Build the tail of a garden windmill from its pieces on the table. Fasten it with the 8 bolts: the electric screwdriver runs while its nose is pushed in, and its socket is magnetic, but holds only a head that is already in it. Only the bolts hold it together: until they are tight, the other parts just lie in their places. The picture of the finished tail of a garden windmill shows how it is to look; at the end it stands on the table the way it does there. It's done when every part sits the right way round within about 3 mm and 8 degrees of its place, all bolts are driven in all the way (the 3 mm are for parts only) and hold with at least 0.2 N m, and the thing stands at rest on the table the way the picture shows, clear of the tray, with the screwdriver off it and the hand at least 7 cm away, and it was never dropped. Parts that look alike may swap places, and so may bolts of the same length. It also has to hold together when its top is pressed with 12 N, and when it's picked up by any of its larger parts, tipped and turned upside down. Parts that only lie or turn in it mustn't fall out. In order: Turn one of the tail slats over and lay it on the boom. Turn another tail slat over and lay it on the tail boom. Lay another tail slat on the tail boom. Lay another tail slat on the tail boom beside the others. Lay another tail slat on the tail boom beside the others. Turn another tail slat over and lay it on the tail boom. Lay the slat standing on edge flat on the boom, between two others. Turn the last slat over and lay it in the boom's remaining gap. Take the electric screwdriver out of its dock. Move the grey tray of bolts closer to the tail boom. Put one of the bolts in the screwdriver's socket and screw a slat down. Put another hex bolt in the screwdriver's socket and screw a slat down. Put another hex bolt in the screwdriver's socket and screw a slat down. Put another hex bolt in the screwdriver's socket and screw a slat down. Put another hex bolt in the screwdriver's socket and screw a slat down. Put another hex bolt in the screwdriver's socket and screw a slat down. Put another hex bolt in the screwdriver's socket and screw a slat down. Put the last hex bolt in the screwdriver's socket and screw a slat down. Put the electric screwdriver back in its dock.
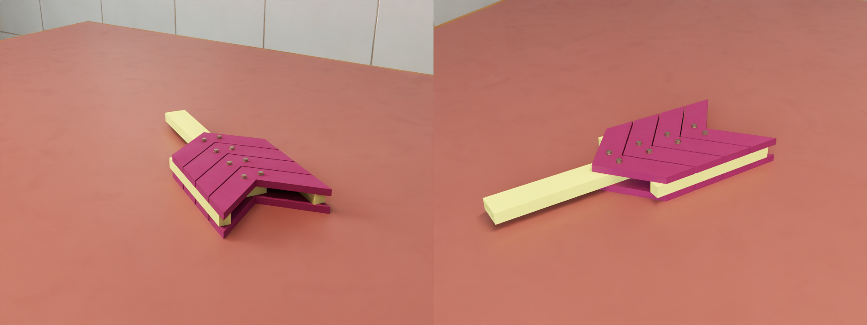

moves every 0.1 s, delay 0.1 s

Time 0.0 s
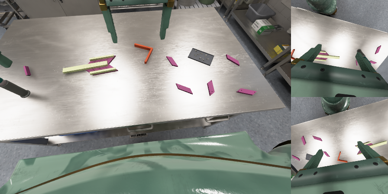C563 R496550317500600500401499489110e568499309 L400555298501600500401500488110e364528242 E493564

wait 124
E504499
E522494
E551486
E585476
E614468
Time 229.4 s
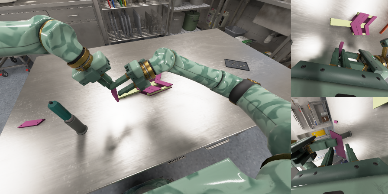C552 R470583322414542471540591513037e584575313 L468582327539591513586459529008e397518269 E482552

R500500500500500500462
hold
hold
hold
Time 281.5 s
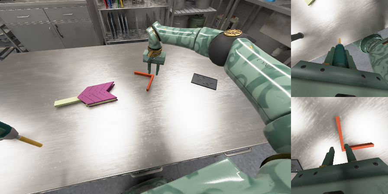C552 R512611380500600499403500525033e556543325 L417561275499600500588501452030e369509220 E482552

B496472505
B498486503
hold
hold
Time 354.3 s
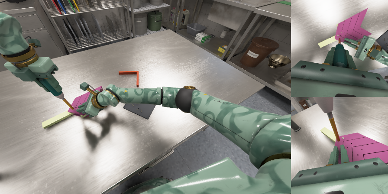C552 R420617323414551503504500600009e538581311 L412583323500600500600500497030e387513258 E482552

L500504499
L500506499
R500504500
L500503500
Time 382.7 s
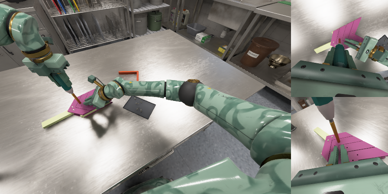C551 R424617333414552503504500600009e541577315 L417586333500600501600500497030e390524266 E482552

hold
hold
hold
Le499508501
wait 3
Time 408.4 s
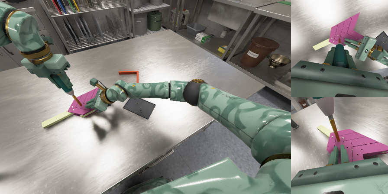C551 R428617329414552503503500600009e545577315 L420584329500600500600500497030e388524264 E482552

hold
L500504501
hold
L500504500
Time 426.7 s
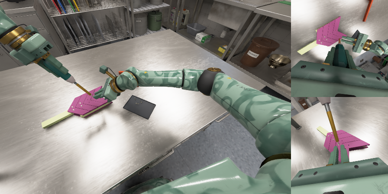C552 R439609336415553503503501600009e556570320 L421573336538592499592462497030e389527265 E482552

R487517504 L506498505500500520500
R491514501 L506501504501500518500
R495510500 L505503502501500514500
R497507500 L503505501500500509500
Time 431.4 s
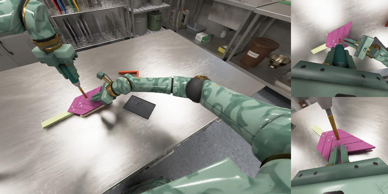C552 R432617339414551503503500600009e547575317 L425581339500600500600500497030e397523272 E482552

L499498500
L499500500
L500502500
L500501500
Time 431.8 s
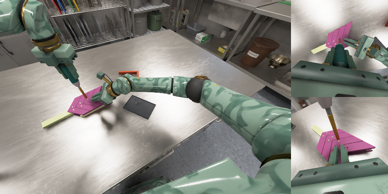C552 R432617339414551503503500600009e547575317 L424581339500600500600500497030e397523272 E482552

L500500500
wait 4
L500500500
L500502500
L500504500
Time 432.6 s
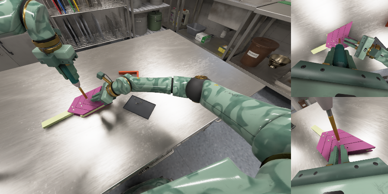C552 R432617339414551503503500600009e547575317 L424581339500600500600500497030e397523272 E482552

L500505499
L500505499
L500505500
L500506500
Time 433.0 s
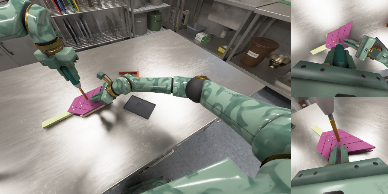C551 R432617339414551503503500600009e547575317 L424583339500600500600500497030e397524272 E482552

hold
hold
L499504500
L500505500
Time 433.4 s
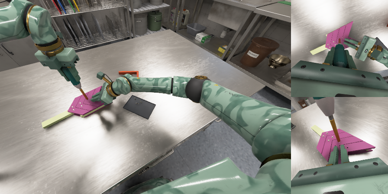C551 R432617339414551503503500600009e547575317 L424584339500600500600500497030e397524272 E482552

L500505500
hold
hold
hold
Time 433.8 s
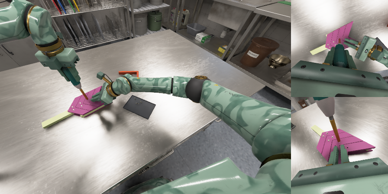C551 R432617339414551503503500600009e547575317 L424584339500600500600500497030e397525272 E482552

L500505500
hold
hold
hold
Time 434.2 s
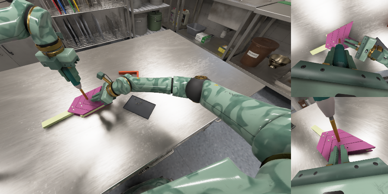C551 R432617339414551503503500600009e547575317 L424584339500600500600500497030e397525272 E482552

hold
hold
L499505500
hold
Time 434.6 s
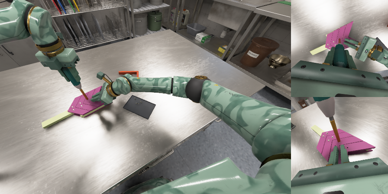C551 R432617339414551503503500600009e547575317 L424584339500600500600500497030e397525272 E482552

hold
hold
L500505500
hold
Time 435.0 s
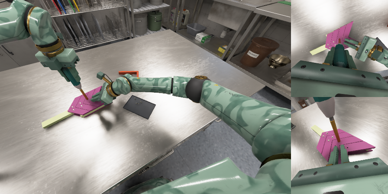C551 R432617339414551503503500600009e547575317 L424584339500600500600500497030e397525272 E482552

hold
hold
hold
L500505500
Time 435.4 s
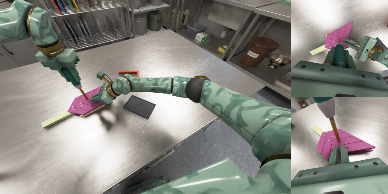C551 R432617339414551503503500600009e547575317 L424585339500600500600500497030e397525272 E482552

hold
hold
hold
hold
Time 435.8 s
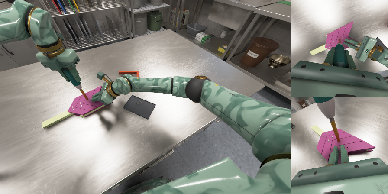C551 R432617339414551503503500600009e547575317 L424585339500600500600500497030e397525272 E482552

L500505500
hold
hold
hold
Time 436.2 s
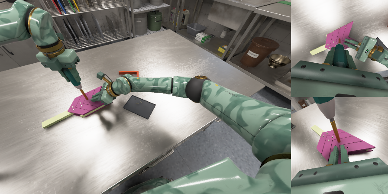C551 R432617339414551503503500600009e547575317 L424585339500600500600500497030e397525272 E482552

L499505500
hold
hold
hold
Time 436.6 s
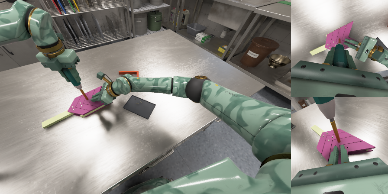C551 R432617339414551503503500600009e547575317 L424585339500600500600500497030e397525272 E482552

L500505500
hold
hold
hold
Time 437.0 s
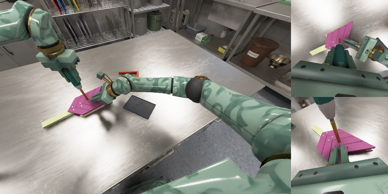C551 R432617339414551503503500600009e547575317 L424585339500600500600500497030e397525272 E482552

hold
hold
L500505500
hold
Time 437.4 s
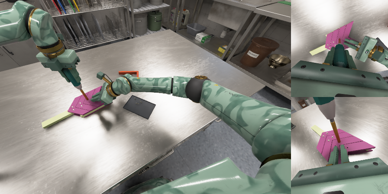C551 R432617339414551503503500600009e547575317 L424585339500600500600500497030e397525272 E482552

hold
hold
L499505500
hold
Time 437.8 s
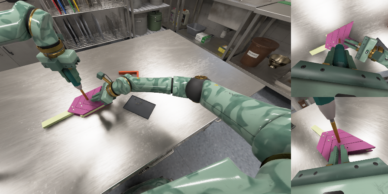C551 R432617339414551503503500600009e547575317 L424585339500600500600500497030e397525272 E482552

hold
L500505500
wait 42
L500503500
L500501500
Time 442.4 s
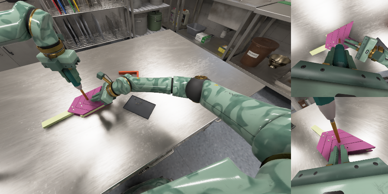C551 R432617339414551503503500600009e547575317 L424586339500600500600500497030e397525272 E482552

L500499500
L500495500
L500491500
R502504500 L500485499500500499500
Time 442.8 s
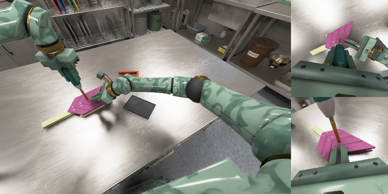C552 R432617339414551503503500600009e547575317 L424584339500600500600500497030e397525272 E482552

R504501500 L500483499500500498500
R509496499 L499483499500500496500
R515489499 L498484497500500492500
R522483499500500498500 L498488495500500487500
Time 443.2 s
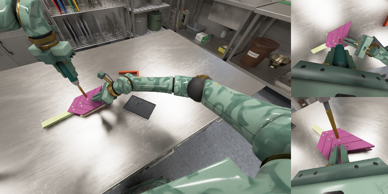C552 R434616338415552503503500600009e550574317 L424578338504600500600496497030e397522271 E482552

R531481497500500496500 L497492494499500484500
R539484497499500490500e532473511 L496496495499500482500
R549489498498500481500 L496497495499500482500
R552495498498501473500 L495497493500500483500
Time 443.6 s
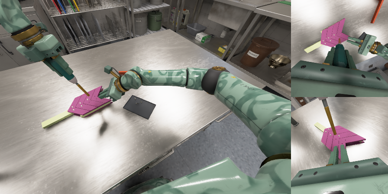C552 R447609338419559503504500600009e562566321 L423574336527596499596473497030e391525267 E482552

R551501497498501467500 L496496493500500484500
R550505497498501464500 L497496494499500486500
R549509498498501464500 L498498496499500491500
R547511498498502466500 L499498498500500496500
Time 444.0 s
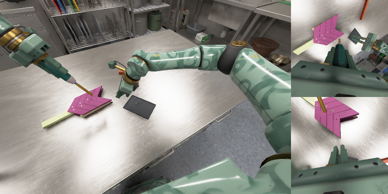C552 R469609337453588502506501600009e566548325 L421573334549587498587451497030e387530263 E482552

R543514498498502471500 L500499499500500498500
R535515498499501478500
R527515499499500486500
R520513500500500493500 L501498499
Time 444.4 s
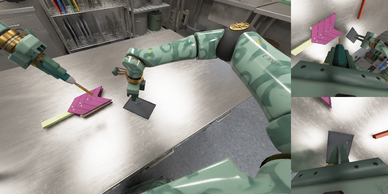C552 R487615336493600501509500600009e560539326 L421573334553585498585447498030e386531263 E482552

R512509499
R507506499500500499500
hold
hold
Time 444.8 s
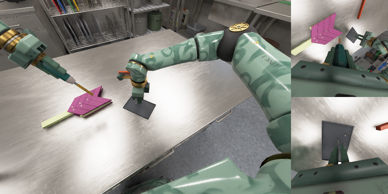C552 R493620336499600500509500600009e561539326 L421573334553585498585447498030e386531263 E482552

hold
R500499499
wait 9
R497501499
R494503499
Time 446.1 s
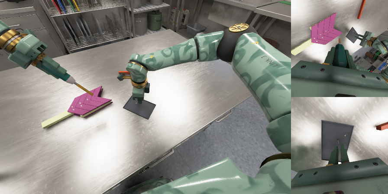C552 R493620336499600500509500600009e561540326 L421573334553585498585447498030e386531263 E482552

R491505499
R490507499
R492507499
R495508500
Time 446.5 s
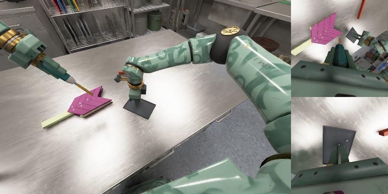C552 R489623336499600500509500600009e557541326 L421573334553585498585447498030e386531263 E482552

R497507500
R499504499
R501502499
hold
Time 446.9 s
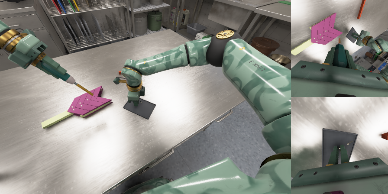C552 R488625336499600500509500600009e555543326 L421573334553585498585447498030e386531263 E482552

hold
R500499500500500500503
R500499500500500500503
R500499499500500500495
hold
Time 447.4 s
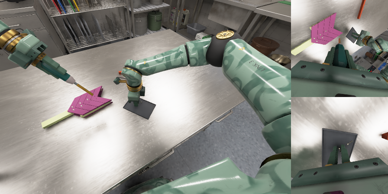C552 R488625336499600500509500600012e555544326 L421573334553585498585447498030e386531263 E482552

hold
hold
R500500499500500500497
R499499499
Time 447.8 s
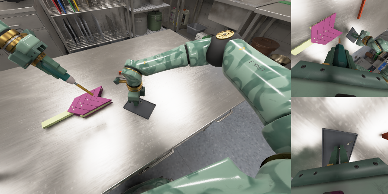C552 R488625336499600500509500600006e555544326 L421573334553585498585447498030e386531263 E482552

R498499498
R498499498
R498499498500500500505
R499499499
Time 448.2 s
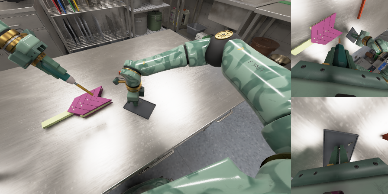C552 R487625336499600500509500600007e555544326 L421573334553585498585447498030e386531263 E482552

hold
R500500500
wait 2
R501497499
R501493499
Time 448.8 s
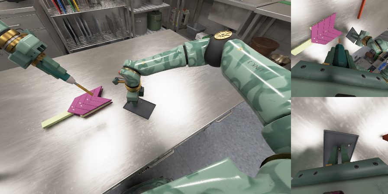C552 R487625336500600500509500600011e554544326 L421573334553585498585447498030e386531263 E482552

R503490499
R507489499
R510490499
R511492499
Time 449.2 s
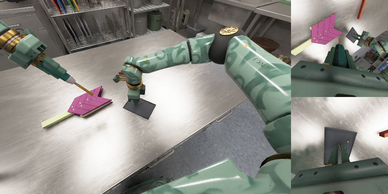C552 R489621335499600500509500600011e556541326 L421573334553585498585447498030e386531263 E482552

R509495499
hold
hold
hold
hold
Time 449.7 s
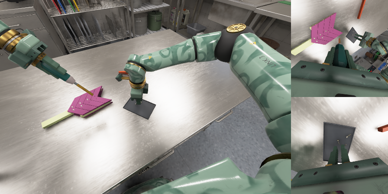C552 R492620335499600500509500600011e560540326 L421573334553585498585447498030e386531263 E482552

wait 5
R500500499500500500503
R500502499
R499505499500500500495
R497508499
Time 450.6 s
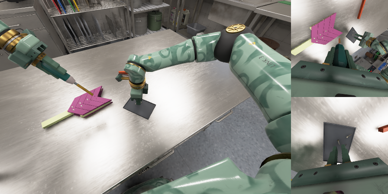C552 R492620335500600500509500600014e559540326 L421573334553585498585447498030e386531263 E482552

R497509499
R498508499
R499506500
R500504500
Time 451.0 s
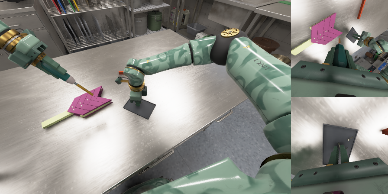C552 R491624335500600500509500600008e558543326 L421573334553585498585447498030e386531263 E482552

R501502500
R501501500
R501501500500500500492
hold
